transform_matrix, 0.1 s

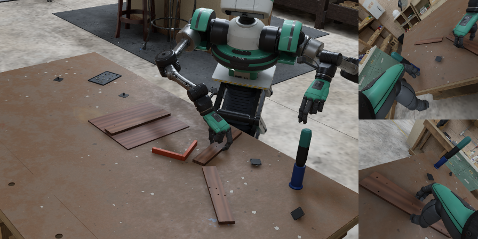R 629 40 775, 0 0 -100, 27 96 0, 38, tips 15 18 124, 24 71 125, 6 72 125, -10 43 56, -22 42 51. L 562 340 933, 1 0 -100, -97 26 -1, 74, tips 15 -2 125, 24 -91 126, 6 -91 125, -10 -40 66, -21 -39 59. Base. Camera 2202 348 1714, -85 -26 -47, -32 95 5
right matrix: -0.964 0.266 0.000 0.629 0.266 0.964 0.000 0.040 0.000 0.000 -1.000 0.775; gripper: 0.038; thumb: 0.015 0.018 0.124; index: 0.024 0.071 0.125; middle: 0.006 0.072 0.125; ring: -0.010 0.043 0.056; little: -0.022 0.042 0.051
left matrix: -0.257 -0.966 0.007 0.562 -0.966 0.257 -0.002 0.340 0.000 -0.007 -1.000 0.933; gripper: 0.074; thumb: 0.015 -0.002 0.125; index: 0.024 -0.091 0.126; middle: 0.006 -0.091 0.125; ring: -0.010 -0.040 0.066; little: -0.021 -0.039 0.059
base: 0.000 0.000 0.000

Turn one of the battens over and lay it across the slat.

right matrix: -0.964 0.266 -0.003 0.628 0.266 0.964 -0.006 0.039 0.002 -0.007 -1.000 0.775; gripper: 0.023; thumb: 0.017 0.040 0.119; index: 0.023 0.060 0.123; middle: 0.006 0.060 0.122; ring: -0.011 0.043 0.056; little: -0.022 0.042 0.050
left matrix: -0.257 -0.967 0.007 0.562 -0.967 0.257 -0.001 0.340 -0.001 -0.007 -1.000 0.933; thumb: 0.015 -0.003 0.125; ring: -0.010 -0.041 0.065
